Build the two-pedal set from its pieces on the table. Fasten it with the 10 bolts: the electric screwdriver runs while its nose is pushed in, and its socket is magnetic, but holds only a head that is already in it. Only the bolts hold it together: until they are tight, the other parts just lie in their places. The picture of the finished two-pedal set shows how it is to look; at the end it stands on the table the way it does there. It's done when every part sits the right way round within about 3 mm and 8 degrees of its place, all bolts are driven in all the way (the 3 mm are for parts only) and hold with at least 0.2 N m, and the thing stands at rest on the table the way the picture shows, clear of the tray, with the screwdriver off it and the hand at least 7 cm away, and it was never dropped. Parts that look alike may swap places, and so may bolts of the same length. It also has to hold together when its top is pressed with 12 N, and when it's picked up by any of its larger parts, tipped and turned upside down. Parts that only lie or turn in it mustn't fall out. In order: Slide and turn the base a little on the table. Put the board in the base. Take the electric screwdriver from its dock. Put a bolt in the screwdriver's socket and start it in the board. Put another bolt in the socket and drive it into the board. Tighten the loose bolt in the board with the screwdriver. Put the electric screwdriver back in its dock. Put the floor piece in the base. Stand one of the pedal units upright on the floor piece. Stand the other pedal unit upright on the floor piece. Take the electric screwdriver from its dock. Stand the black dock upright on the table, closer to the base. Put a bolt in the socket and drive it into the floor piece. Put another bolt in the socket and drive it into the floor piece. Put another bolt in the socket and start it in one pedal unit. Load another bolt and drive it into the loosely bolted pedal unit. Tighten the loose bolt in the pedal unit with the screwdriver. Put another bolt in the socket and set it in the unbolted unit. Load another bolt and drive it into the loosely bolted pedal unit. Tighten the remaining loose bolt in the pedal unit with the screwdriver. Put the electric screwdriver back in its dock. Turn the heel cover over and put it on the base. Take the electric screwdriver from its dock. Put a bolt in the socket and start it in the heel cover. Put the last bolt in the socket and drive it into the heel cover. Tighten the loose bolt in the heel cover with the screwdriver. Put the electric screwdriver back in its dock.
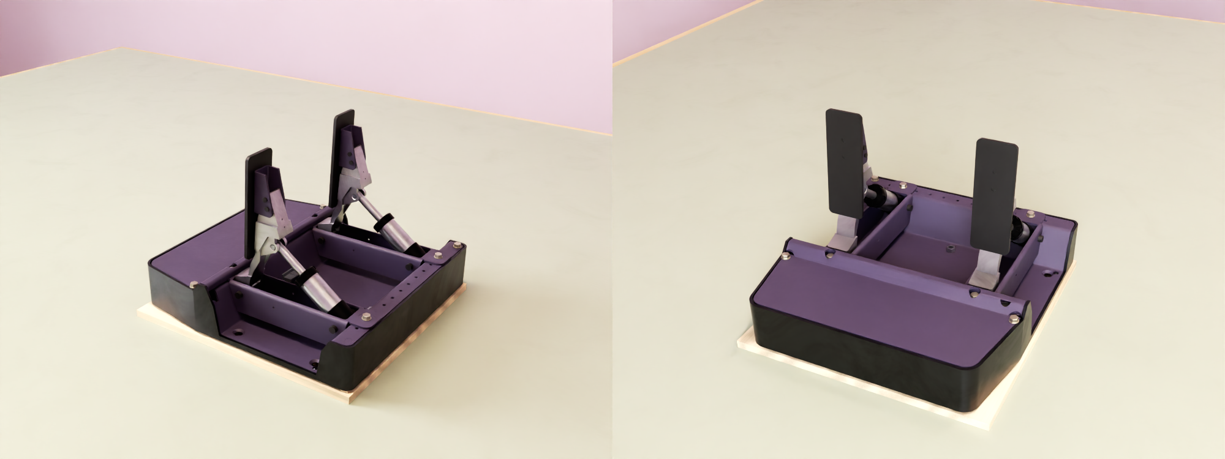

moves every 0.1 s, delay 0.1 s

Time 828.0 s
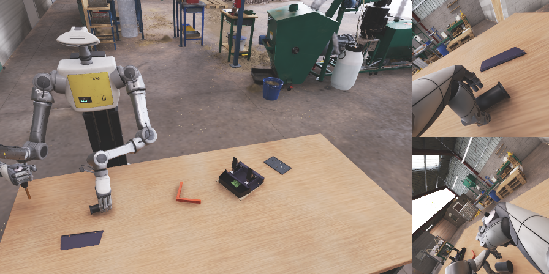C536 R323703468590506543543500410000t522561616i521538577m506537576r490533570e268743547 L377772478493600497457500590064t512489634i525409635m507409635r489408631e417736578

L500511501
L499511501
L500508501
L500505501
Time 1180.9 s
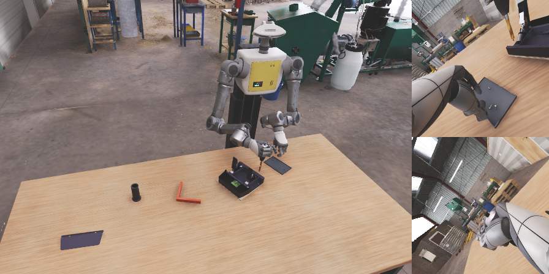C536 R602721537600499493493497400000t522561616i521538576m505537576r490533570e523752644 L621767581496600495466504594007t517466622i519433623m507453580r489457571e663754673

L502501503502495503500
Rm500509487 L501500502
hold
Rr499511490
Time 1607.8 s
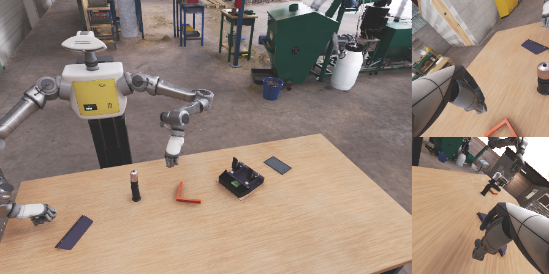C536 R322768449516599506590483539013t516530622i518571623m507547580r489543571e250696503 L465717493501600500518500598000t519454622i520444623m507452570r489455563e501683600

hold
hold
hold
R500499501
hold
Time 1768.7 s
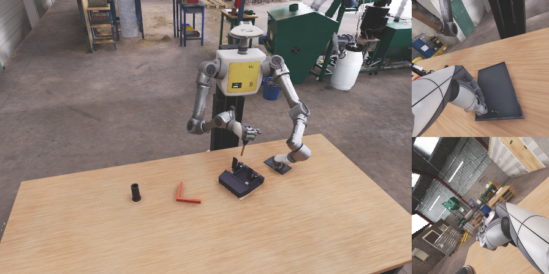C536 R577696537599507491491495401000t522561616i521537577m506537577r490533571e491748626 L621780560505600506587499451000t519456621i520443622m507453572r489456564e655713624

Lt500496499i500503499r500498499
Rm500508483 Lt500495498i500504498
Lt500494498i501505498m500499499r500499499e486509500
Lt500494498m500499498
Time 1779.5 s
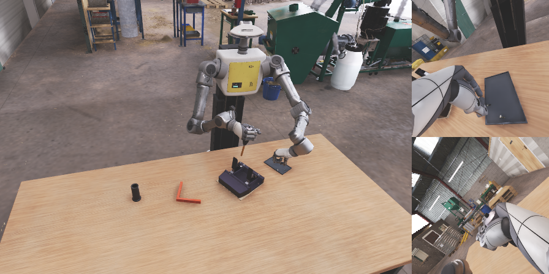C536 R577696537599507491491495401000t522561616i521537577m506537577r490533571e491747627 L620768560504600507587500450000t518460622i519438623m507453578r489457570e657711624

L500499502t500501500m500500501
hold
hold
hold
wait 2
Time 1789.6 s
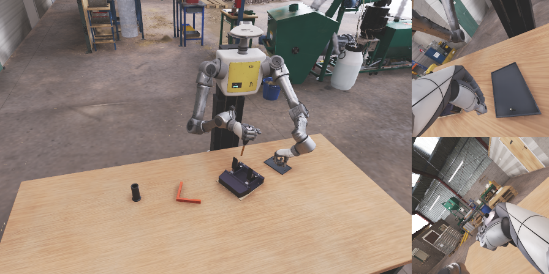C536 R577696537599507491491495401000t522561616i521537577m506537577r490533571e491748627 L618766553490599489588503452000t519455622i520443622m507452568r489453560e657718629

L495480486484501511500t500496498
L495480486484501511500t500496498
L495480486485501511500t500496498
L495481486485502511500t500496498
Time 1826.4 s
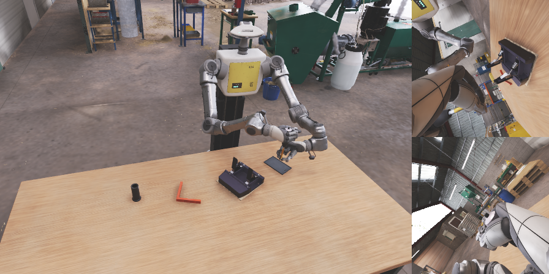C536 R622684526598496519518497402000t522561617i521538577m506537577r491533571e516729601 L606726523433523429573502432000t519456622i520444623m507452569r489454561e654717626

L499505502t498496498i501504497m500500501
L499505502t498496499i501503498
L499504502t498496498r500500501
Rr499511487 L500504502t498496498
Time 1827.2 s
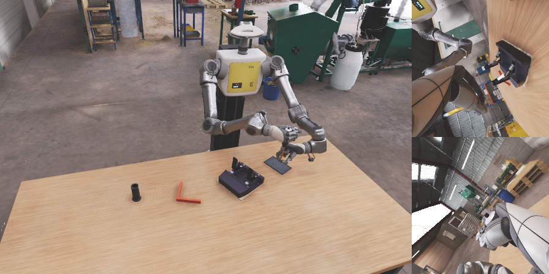C536 R622684526598496519518497402000t522561617i521538577m506537577r490533571e516729601 L606730523433523429573502432000t519456622i520444623m507452570r489454562e654717627

Lt498496498
Lt498496498i500503498
Lt498496498
Lt498495498i500504498
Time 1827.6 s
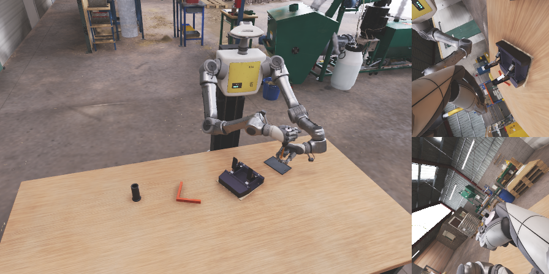C536 R622684526598496519518497402000t522561617i521538577m506537577r490533571e516729601 L606731523433523429573502432000t519456622i520444623m507452570r489454562e654717627

Lt499495498m500500499
Lt499495498r500500499
Ri500512485m500508483 Lt499495498
Lt499495498
Lt499495498m500500499
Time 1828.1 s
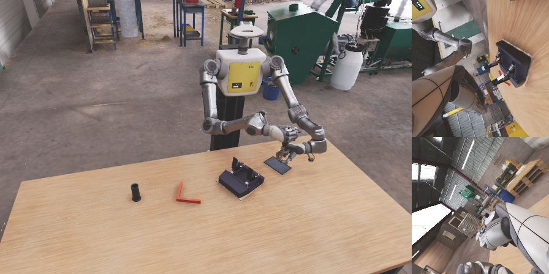C536 R622684526598496519518497402000t522561617i521538577m506537577r490533571e516729601 L606730523433523429573502432000t519456622i520444623m507452569r489454561e654717627

Lt499495498
Rr500511487 Lt498495498
Ri501512484 Lt498495498
Lt498495498
Lt498495498
Lt498495498
Lt498495498
Lt498495498
Lt498495498
Rm501508484 Lt498495498
Ri502512484 Lt498495498
Lt498495498
Lt498495498
Lt498495498
Lt498495498
Lt498495498
Lt498495498
Lt498495498
Lt498495498
Lt498495498
Lt498495498
Lt498495498
R499498501500501501500i501512485 L499498502500499500500t498495498
R499499500500503501500 L499498502500497500500t498495498
R500499500499506501500m500508484e510504507 L499499502500495500500t498495498
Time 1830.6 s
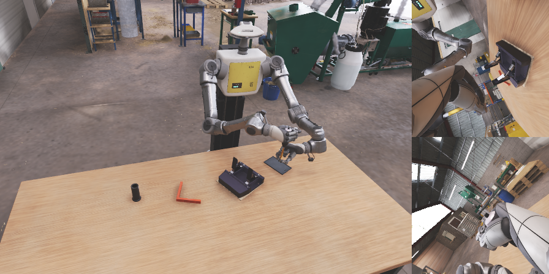C536 R621684526599496517517497401000t522561616i521538577m506537577r490533571e517730602 L606730523435523428575503433000t519456622i520444623m507452569r489454561e654719628

R501499500499507501500 L499500502500493500500t498495498
R501499500499506500500e510504506 L499499502500493500500t498495498
R501499501500505500500e506503503 L499499503500495500500t498495498
L499498502500497500500t498495498
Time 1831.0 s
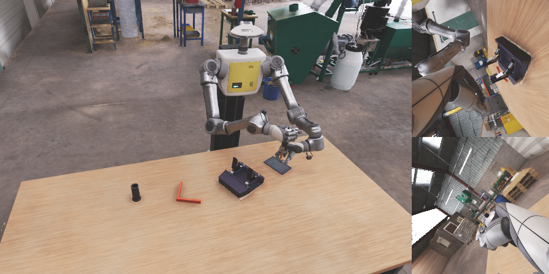C536 R622684525600496509509496400000t522561616i521538577m506537577r490533571e521732605 L606730523441524423580503440000t519456622i520444623m507452569r489454561e654723631

Ri501512484 Lt498495498
Lt498495498
Lt498495498
Lt498495498
Lt498495498
Lt498495498
Lt498495498
Lt498495498
Lt498495498
Lt498495498
Lt498495498
Lt498495498
Lt498495498
Lt498495498
Lt498495498
Lt498495498
Lt498495498
Lt498495498
Lt498495498
Lt498495498
Rr499511487 Lt498495498
Lt498495498
Lt498495498
Lt498495498
L500497502t498495498
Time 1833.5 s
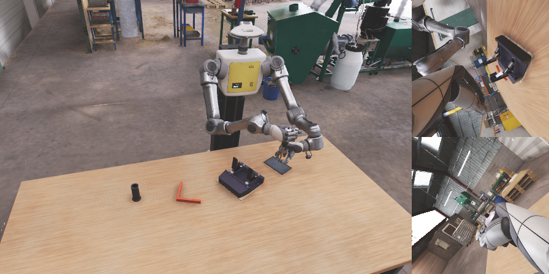C536 R622684525600496507507497400000t522561617i521538577m506537577r490533571e521733606 L606730523442524422581503441000t519456622i520444623m507452569r489454561e654724632

L500495502500498500500t498495498
L499493502500497500500t498495498
L499491502499497500500t498495498
R499498501 L499493503499497500500t498495498
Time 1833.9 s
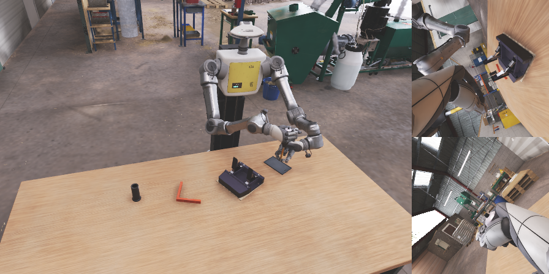C536 R622684525600496507507497400000t522561617i521538577m506537577r490533571e521733606 L606729523444524420582503443000t519456622i520444623m507452569r489454561e655725633

Lt498495498
Lt498495498
Lt498495498
Lt498495498
Lt498495498
Lt498495498
Rr500511488 Lt498495498
L499498501t498495498
L499498500t498495498
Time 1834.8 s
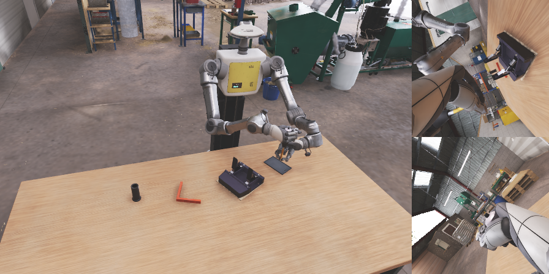C536 R622684525600496507507497400000t522561617i521538577m506537577r490533571e521733606 L606728523446523419584503445000t519456622i520444623m507452569r489454561e655726635

L499498500t498495498
Lt498495498
L499499501t498495498
Lt498495498
Lt498495498
Rr499511487 Lt498495498
Lt498495498
Lt498495498
Lt498495498
Lt498495498
L499498502t498495498
Lt498495498
L499497501t498495498
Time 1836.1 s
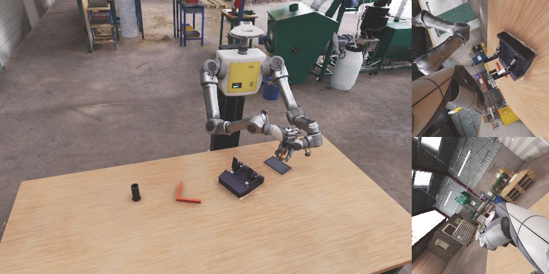C536 R622684525600496507507497400000t522561617i521538577m506537577r490533571e521733606 L606727523446523419584503445000t519456622i520444623m507452569r489454561e655726634

L499497501500495500500t498495498e502502503
L498498502500489500500t498495498
L498498502500494500500t498495498
L500498501500506500500t498495498
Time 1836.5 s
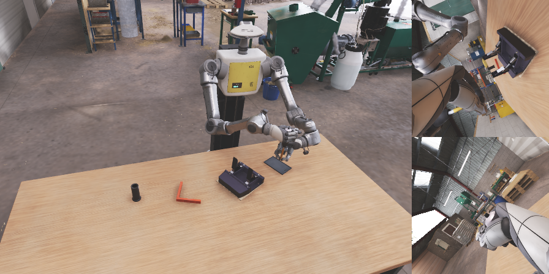C536 R622684525600496507507496400000t522561617i521538577m506537577r490533571e521732606 L605727523453524415588503452000t519456622i520444623m507452569r489454561e656729638

L502498499500514500500t498495498
Rr500511487 L502499499500517500500t498495498
L500498500500508500500t498495498
R499498502 L498497502500495500500t498495498
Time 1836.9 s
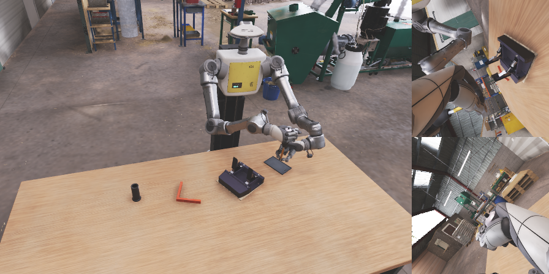C536 R622684524600496507507497400000t522561617i521538577m506537577r490533571e521732606 L606727522439523425578503437000t519455622i520444623m507452569r489454561e656721631

L497497503500490500500t498495498
Lt498495498
Lt498495498
Lt498495498
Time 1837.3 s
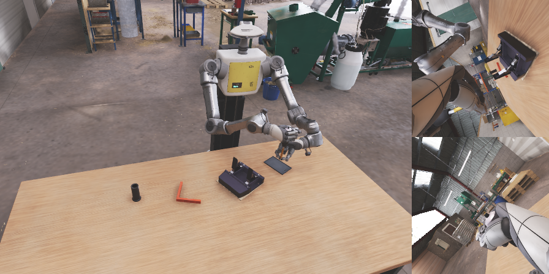C536 R622684525600497508507496400000t522561617i521538577m506537577r490533571e521732605 L606726523446524419583503445000t519455622i520444623m507452569r489454561e656725634

Lt498495498
Lt498495498
Lt498495498
L499499502t498495498
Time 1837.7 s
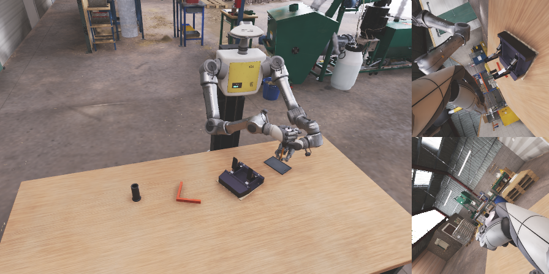C536 R622684525600497508507496400000t522561617i521538577m506537577r490533571e521732605 L606727523446523419583503445000t519455622i520444623m507452569r489454561e656725634

L499502501t498496498
L499505501t498496498m500500501
L499505501t498496498
L499505502t498496498r500500501
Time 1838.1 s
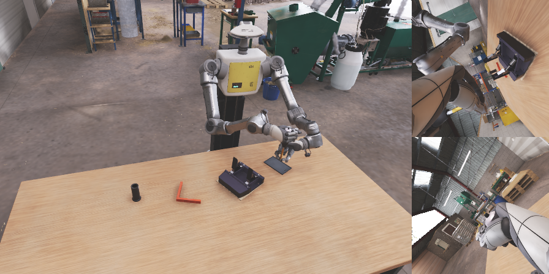C536 R622684525600497507507497400000t522561617i521538577m506537577r490533571e521732605 L605728523446523419583503445000t519456622i520444623m507452569r489454561e656725634

L500505502t498496498
L500504502t498496498i501503498
L500502501t498496498m500500501
Lt498496498
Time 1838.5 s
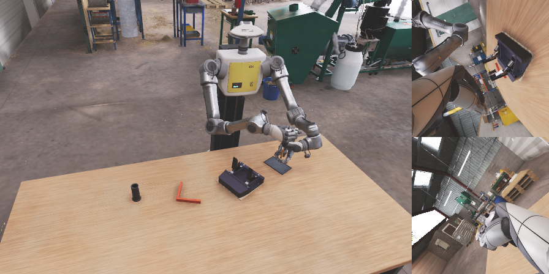C536 R622684525600496507507497400000t522561617i521538577m506537577r490533571e521732606 L606730523446523419583503445000t519456622i520444623m507452569r489454562e655726634

Lt498496499
Lt498496499
Lt498496499
Lt498496498
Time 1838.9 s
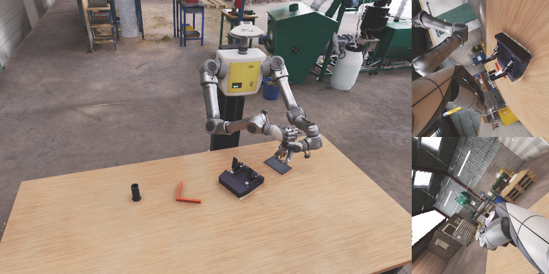C536 R622684525600496507507497400000t522561617i521538577m506537577r490533571e521732606 L606731523446523419583503445000t519455622i520443623m507452570r489454562e655726634

Lt498496498i500504498
Lt498495498i500505498
Lt498495498m500500499
Lt498495498r500500499
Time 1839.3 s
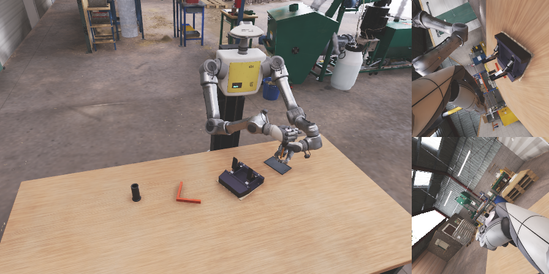C536 R622684525600496507507497400000t522561617i521538577m506537577r490533571e521732606 L606731523446523419583503445000t519455622i520444623m507452570r489454562e655726634

Lt498495498
Lt498495498
Rr499510486 Lt498495498
Lt498495498
Lt498495498
Lt498495498
Lt498495498
Lt498495498
Rr499511487 Lt498495498
Lt498495498
Lt498495498
Rr500511487 Lt498495498
Lt498495498
Lt498495498
Lt498495498
Lt498495498
Lt498495498
Lt498495498
Rr499511488 Lt498495498
Lt498495498
Lt498495498
Lt498495498
Lt498495498
Lt498495498
Lt498495498
Ri501511483 Lt498495498
R499498501500502501500r500511487e501499499 L499499502500498500500t498495498
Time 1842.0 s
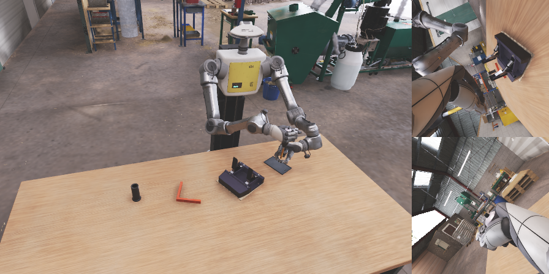C536 R622684525600496507507497400000t522561617i521538577m506537577r490533571e521732606 L606731523446523419583503445000t519455622i520444623m507452569r489454561e655726634

R499498500499503501500 L498499502500496500500t498495498
R500498499499505500500e507502503 L498499502500493500500t498495498
R500498498500507500500 L498498502500490500500t498495498
R500499498500508500500 L498499503499487500500t498495498
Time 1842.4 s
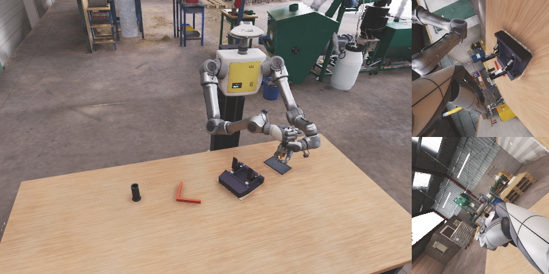C536 R622684524600496502502496400000t522561617i521538577m506537577r490533571e524734608 L605731523452524416587503451000t519455622i520444623m507452569r489454561e655730638

R499498499500507500500e515503509 L497499503499485500500t498495498
R499499499500505501500 L497499503500485500500t498495498
R499499499500503501500e503499501 L497498502500485500500t498495498
L497498501499486500500t498495498
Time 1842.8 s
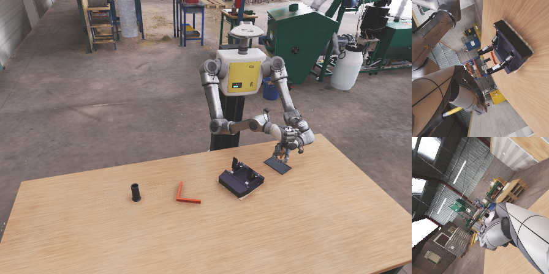C536 R622684522600496494494496400000t522561617i521538577m506537577r490533571e528735610 L606731523468524408595503468000t519455622i520444623m507452569r489454561e653736644

R499498501500501500500 L497499501499488500500t498495498
L497498502499492500500t498495498e495506506
L498499502499495500500t498495498
Ri502512484 Lt498495498e503500501
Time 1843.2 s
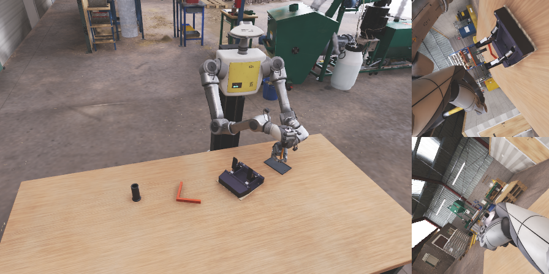C536 R622684522600496492492496400000t522561617i521538577m506537577r490533571e529736611 L605731523483524404599503484000t519455622i520444623m507452569r489454561e649741648

L499499501500499500500t498495498
Rr499511488 Lt498495498
Lt498495498
Lt498495498
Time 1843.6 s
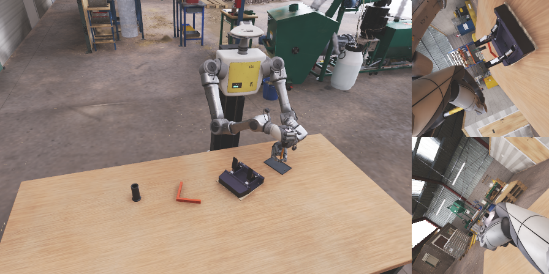C536 R622685522600496492492496400000t522561617i521538577m506537577r490533571e529736611 L605730523486523404599503486000t519455622i520444623m507452569r489454561e650741649

Lt498495497
Lt498495497
Ri501512484 Lt498495498
Lt498494498i501504498
Lt498494498
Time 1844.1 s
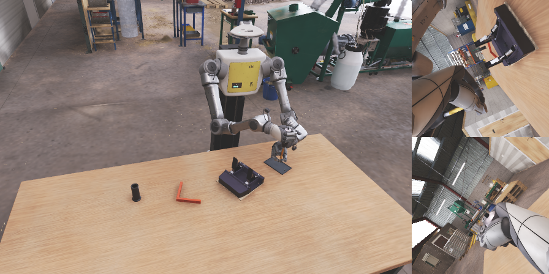C536 R622684522600496492492496400000t522561617i521538577m506537577r490533571e529736611 L605730523486523404599503486000t519456622i520444623m507452569r489454561e650741649

Lt498495497
Lt498495497
Lt498495498
Lt498494498
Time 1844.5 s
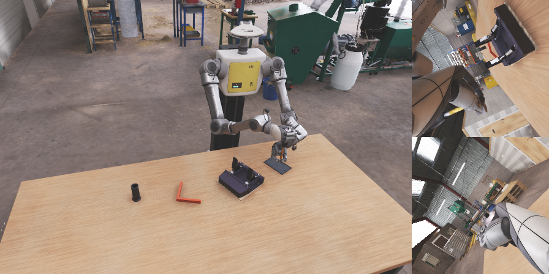C536 R622684522600496492492496400000t522561617i521538577m506537577r490533571e529736611 L605730523486523404599503486000t519456622i520444623m507452569r489454561e650741649

Lt498494498
Lt498495497
Lt498495498
Lt498495498
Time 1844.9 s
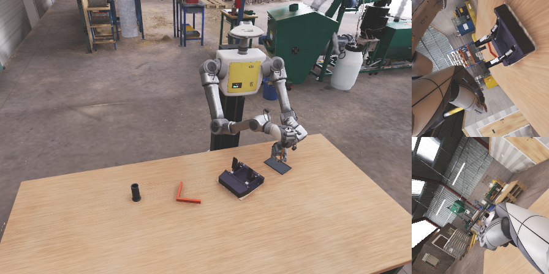C536 R622684522600496492492496400000t522561617i521538577m506537577r490533571e529736611 L605730523486523404599503486000t519455622i520444623m507452569r489454561e650741649

Rr500511488 Lt498495498
Lt498495497
Lt498495497
Lt498495498
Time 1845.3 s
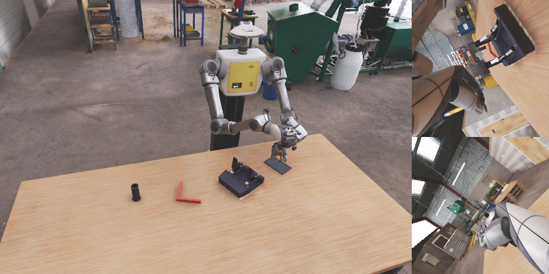C536 R622684522600496492492496400000t522561617i521538577m506537577r491533571e529736611 L605730523486523404599503486000t519456622i520444623m507452569r489454561e650741649

Lt498494498
Lt498494498
L500496502t498495497
L500493502t498495497
